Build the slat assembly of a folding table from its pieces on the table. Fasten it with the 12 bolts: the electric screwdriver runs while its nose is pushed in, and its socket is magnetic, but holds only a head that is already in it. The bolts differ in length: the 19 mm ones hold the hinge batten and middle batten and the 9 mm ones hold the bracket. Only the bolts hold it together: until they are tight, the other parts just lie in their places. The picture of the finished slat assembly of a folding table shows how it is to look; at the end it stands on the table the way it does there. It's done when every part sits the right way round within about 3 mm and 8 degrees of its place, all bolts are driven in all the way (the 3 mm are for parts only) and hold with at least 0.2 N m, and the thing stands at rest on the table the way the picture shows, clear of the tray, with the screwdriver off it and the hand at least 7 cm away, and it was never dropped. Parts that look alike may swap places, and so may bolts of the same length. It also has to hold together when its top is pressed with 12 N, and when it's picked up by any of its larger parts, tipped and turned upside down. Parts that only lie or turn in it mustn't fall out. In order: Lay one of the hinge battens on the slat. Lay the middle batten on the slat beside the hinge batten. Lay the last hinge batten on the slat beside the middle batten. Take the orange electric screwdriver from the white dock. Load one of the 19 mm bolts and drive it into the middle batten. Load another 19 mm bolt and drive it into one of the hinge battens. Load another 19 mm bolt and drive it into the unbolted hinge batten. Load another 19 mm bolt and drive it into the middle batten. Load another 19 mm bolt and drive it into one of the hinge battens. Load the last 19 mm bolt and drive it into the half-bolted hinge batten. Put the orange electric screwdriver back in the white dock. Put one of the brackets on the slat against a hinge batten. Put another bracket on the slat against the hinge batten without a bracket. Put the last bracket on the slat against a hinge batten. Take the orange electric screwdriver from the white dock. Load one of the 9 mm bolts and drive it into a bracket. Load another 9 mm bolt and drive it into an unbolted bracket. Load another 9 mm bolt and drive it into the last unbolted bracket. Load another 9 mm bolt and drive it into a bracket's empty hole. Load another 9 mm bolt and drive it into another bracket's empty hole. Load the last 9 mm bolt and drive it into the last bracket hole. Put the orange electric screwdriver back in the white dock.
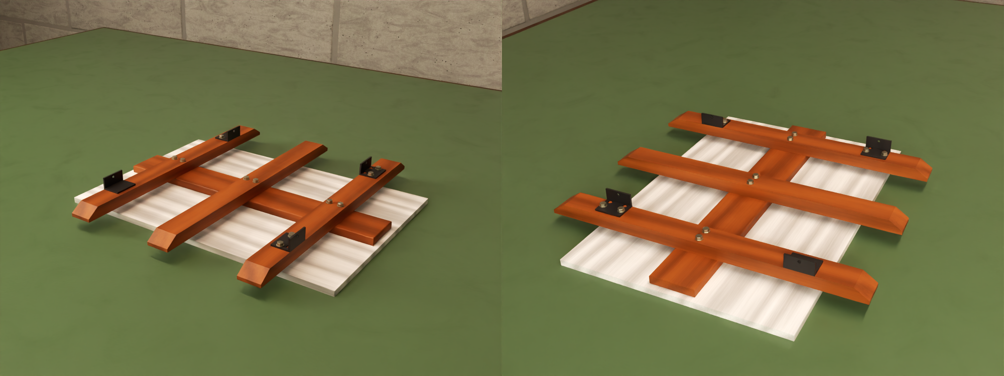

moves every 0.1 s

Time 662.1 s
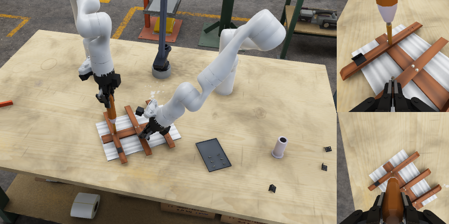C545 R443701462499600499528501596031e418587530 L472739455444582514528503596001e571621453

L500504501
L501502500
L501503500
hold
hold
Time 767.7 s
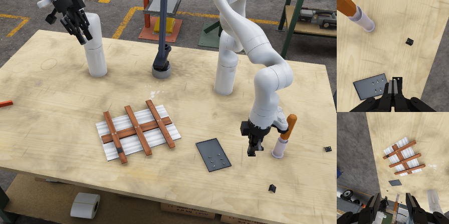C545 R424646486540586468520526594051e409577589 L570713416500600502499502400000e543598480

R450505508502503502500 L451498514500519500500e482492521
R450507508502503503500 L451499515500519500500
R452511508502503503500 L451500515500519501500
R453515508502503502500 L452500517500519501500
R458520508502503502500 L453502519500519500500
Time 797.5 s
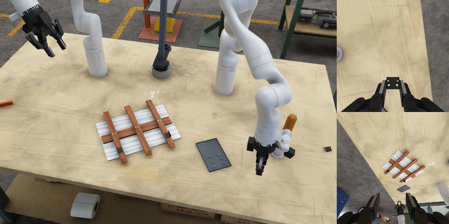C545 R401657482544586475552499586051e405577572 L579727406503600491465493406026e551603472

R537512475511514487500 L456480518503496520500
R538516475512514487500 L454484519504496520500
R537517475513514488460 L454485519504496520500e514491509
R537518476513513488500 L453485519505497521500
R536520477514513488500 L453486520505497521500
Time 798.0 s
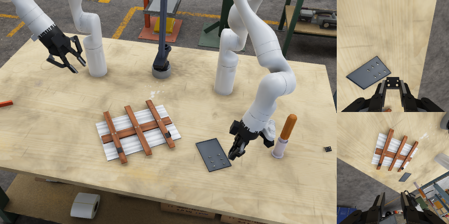C545 R419665470556581482567470568032e401578556 L558719415472596497475489404026e559596479

R536521478514513488500 L452488520505497520500
R537521477514513489500 L452489521506496520500
R537521478515513489500 L452489521506496520500
R537522479516512489500 L452490521507497520500
R536523480516512490500e507515462 L452491520507498520500
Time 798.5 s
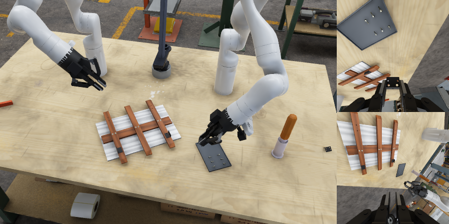C545 R439676458568572489570439538011e401584537 L532714426441580503484493402026e565595480

R537524481517511490500 L452492520507498520500
R537524483517511490500 L453492521507498520500
R537525484517511490500 L452492521508498520500
R536524487516510491500 L452492520508498520500
R534525489515508493500 L452492520508498519500
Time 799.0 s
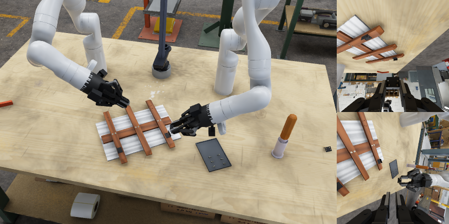C545 R461691448579561497561421498011e406595517 L504710438415551511489502401026e568600473

R530521492512506494500 L456492520508499518500
R525517495508505496500 L460493518507499516500
R516511497503503498500 L470496514506499512500e496518482
R510506499 L480498509504500508500
L490499505502500505500
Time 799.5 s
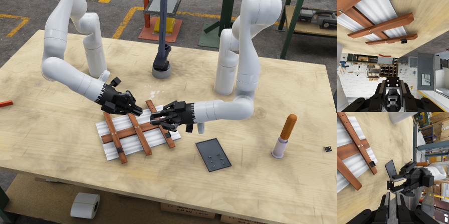C545 R471698446582557499556418487011e409601508 L488707445406530514488510401026e567608464

R501500500500500500500
hold
R500500500
hold
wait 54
R502501500
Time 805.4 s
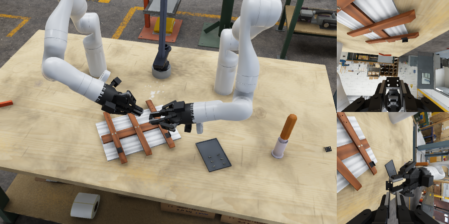C545 R471698446582557499556418487011e409601508 L487707446405529514488510401026e567609463

R504503500
R508506500
R510507500
R512508500
R512508500
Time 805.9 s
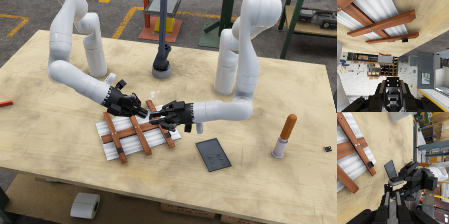C545 R476701446582557499556418487011e411602507 L487707446405529514488510401026e567609463

R511508500
R509506500
R506505500
R504504499
R503502499
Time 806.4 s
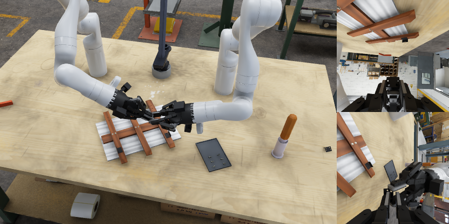C545 R480704446582557499556418487011e413604505 L487707446405529514488510401026e567609463

R502501500
hold
hold
R500500500500500500489
hold
hold
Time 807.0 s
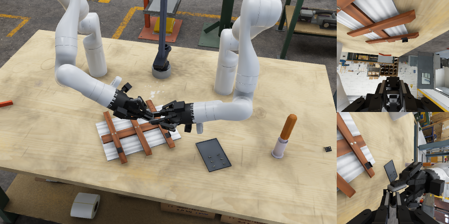C545 R480704446582557499556418487003e413604505 L487707446405529514488510401026e567609463

hold
hold
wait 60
L500500500500500500514
L500500500500500500512
hold
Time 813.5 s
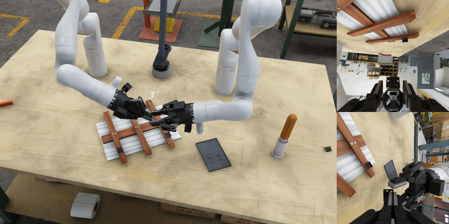C545 R480704446582557499556418487000e413604505 L487707446405529514488510401039e567609463

hold
hold
L503499499
L507498499
L517495497
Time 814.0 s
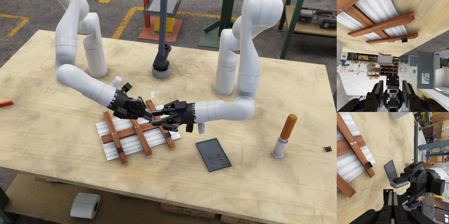C545 R480704446582557499556418487000e413604505 L489706446405529514488510401038e568609463

L526492496
L535486494501499498500
L539479496503498497500
R497499501500500501500 L542473497505496494500
R493498502499500502500 L541470498508495491500
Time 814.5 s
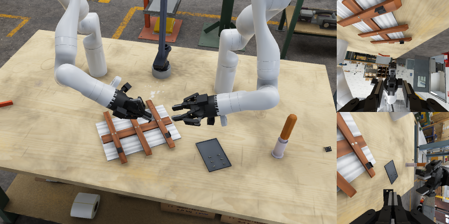C545 R480704446582557499557419487000e413604505 L507698444406533512493515401038e576601472

R485498507498498505500 L541469500509493490500
R476500514497496510500 L543472501509492489500
R467503522495494516500 L546476502509491489500
R463508527493492520500 L547480503509491489500
R462514531493491522500 L550485503509491489500
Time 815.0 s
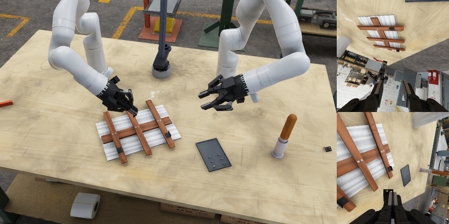C545 R466705455568573500573432498000e414595516 L531683445413550504513530406038e577587494

R463517533494491523500 L551488504509491489500
R465519534495490523500 L553492504508490489500
R466521533496489524500 L553495504508489490500
R467524532497489524500 L554498504508488490500
R468527531497488523500 L553499504508488490500
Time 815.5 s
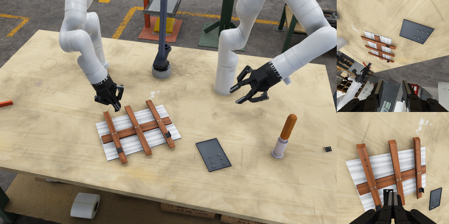C545 R446717474530595502593470520000e421588531 L562679447426567495541539418038e579583504

R471531528498488522500 L553501504507488490500
R475534524499489522500 L554504505506488491500
R482535517499491518500 L553506505506488491500
R488534511499494512500 L553507504506487491500
R494528506500497507500 L552509504506487491500
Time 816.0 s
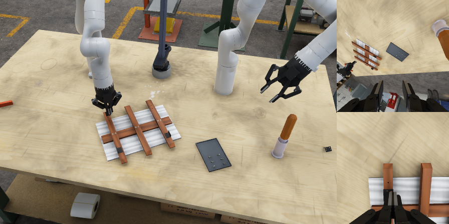C545 R436733483502600503594497535000e434591530 L587680450438578488563539433038e582583506

R498520503 L552511504505486491500
R501511500 L551513503504486491500
R501506500 L552515503504486491500
R500502500 L551518503504486491500
L550520504503485491500
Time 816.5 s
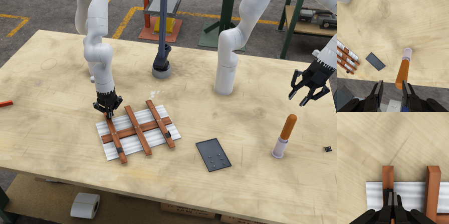C545 R435739484499600503593500536000e437594526 L618688452458588480585531458038e587585502

L549522503502485492500
L548524502502485492500
L546527502501485492500
L544530502501484492500
L542534503500484492500
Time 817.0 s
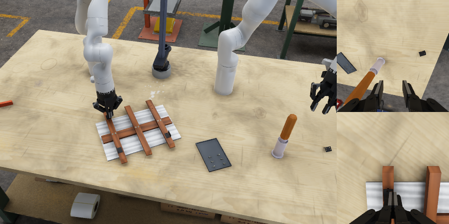C545 R435739484499600503593500536000e437594526 L642703454477594473597520485038e593589496

L539535501499484492500
L536538501499484492500
L531541498499484493500
L526545498498484493500
L520546497498485493500
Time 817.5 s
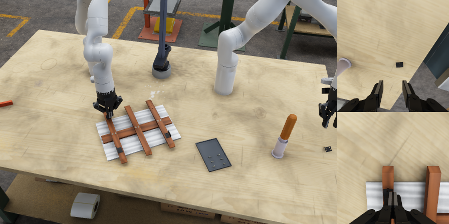C545 R435739484499600503593500536000e437594526 L658722453495595468599509510038e601597487

L513542496498488494500
L508534495498491495500
L504523496499494497500
L500513497499497498500
L499505497499499499500
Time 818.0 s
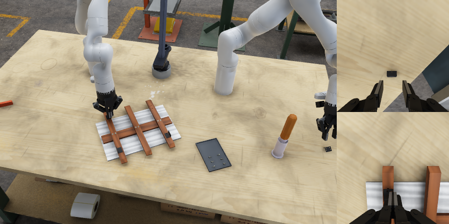C545 R435739484499600503593500536000e437594526 L662738451507594466597502525038e607603481

hold
hold
hold
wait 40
R500501500
R501503499
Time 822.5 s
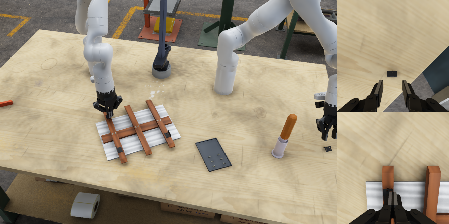C545 R435740484499600503593500536000e437594526 L662738451506594466597502525038e607603481

R501504500
R501504500
R500504500499500499500
R500504500
R500503500
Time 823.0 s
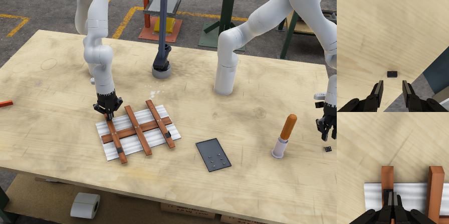C545 R435742484500600502593499536000e437595524 L662738451506594466597502525038e607603481

hold
R500501500
R500501500
hold
hold
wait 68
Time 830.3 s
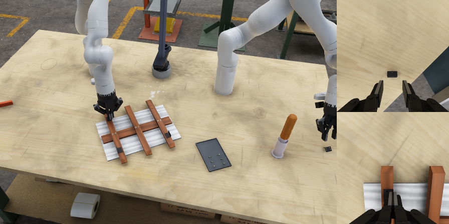C545 R436742484500600502593499536000e437595524 L662738451506594466597502525038e607603481

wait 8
R500501500500500500514
R500501500500500500503 L500502499
L500505498
R500499500 L500509496
R500497500 L501512494
R500492500 L501515494
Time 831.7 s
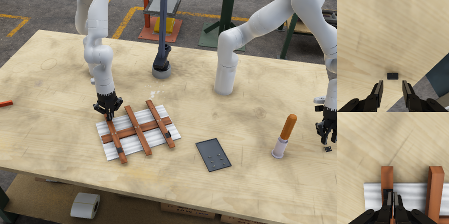C545 R436742484500600502593499536004e437595524 L662742449506594466597502525038e609605479

R501487500 L501516495
R501484500 L501512495
R500482500 L501509496
R499484499 L501506498
R500489500
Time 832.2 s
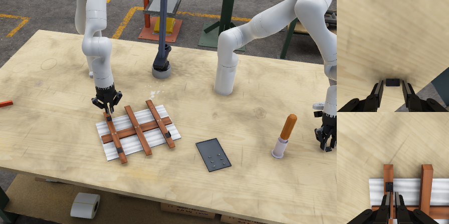C545 R436733484500600502593499536008e435591531 L662748447506594466597502525038e612609476

R500495500 L500501500
hold
hold
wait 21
L500500500500500500462
hold
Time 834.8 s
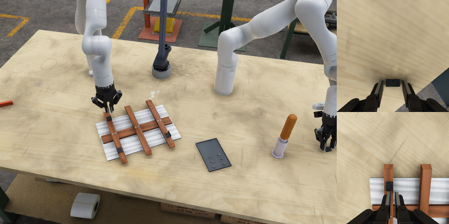C545 R436732484500600502593499536008e435590532 L663748447506594466597502525038e612609476

hold
hold
hold
hold
L500498500
L500495500
